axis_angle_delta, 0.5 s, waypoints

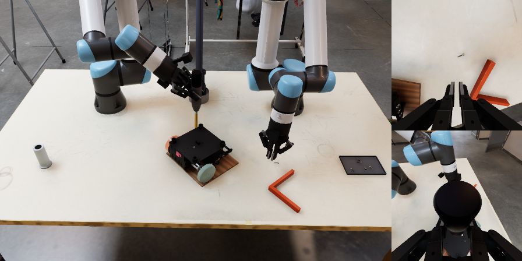R 420 -8 320, 14 76 -63, 98 -18 0, 33. L 458 276 80, 14 -9 -99, 57 82 1, 8. Camera 1334 13 937, -76 -2 -65, -2 100 0

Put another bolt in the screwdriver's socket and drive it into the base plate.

right position: 0.0 0.0 0.1; rotation: -0.11 0.99 -0.12 0.4; gripper: 2.3
left position: -1.4 1.2 -1.6; rotation: 0.15 0.05 -0.99 31.0; gripper: 0.9
